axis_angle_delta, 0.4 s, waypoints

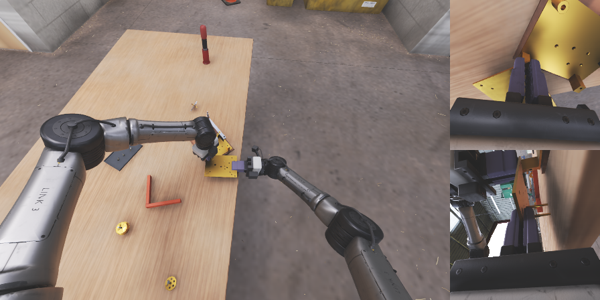R 537 15 40, -11 99 0, 1 0 -100, 3. L 563 134 57, 0 0 -100, 86 -52 0, 6. Base. Head 8 60. Camera 226 10 707, 50 7 -87, 14 -99 0

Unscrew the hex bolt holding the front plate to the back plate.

right position: 0.0 0.0 0.0; rotation: -0.02 0.89 0.46 0.8; gripper: 0.0
left position: 0.0 -0.2 0.0; rotation: 0.00 0.00 1.00 54.5; gripper: 0.5
head: -0.5 -0.1
